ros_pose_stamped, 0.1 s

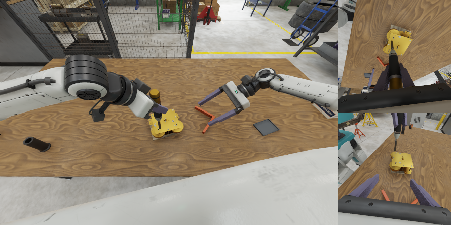R 425 -256 129, 0 77 -64, 100 0 0, 110. L 415 -40 239, 30 -51 -81, 86 51 0, 32. Base. Head -12 54. Camera 142 -15 579, 58 -12 -81, -21 -98 0
right_pose: {position: {x: 0.4248, y: -0.2556, z: 0.1292}, orientation: {x: -0.640, y: -0.641, z: -0.298, w: 0.301}}
right_gripper: {position: 0.1097}
left_pose: {position: {x: 0.4153, y: -0.0402, z: 0.2392}, orientation: {x: 0.473, y: 0.825, z: -0.153, w: 0.269}}
left_gripper: {position: 0.0321}
base: {forward: 0.0000, left: 0.0000, turn_left: 0.000}
head: {pan: -0.208, tilt: 0.941}

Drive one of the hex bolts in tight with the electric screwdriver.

right_pose: {position: {x: 0.4247, y: -0.2555, z: 0.1293}, orientation: {x: -0.640, y: -0.641, z: -0.298, w: 0.301}}
left_pose: {position: {x: 0.4115, y: -0.0680, z: 0.2332}, orientation: {x: 0.473, y: 0.824, z: -0.154, w: 0.270}}
left_gripper: {position: 0.0218}
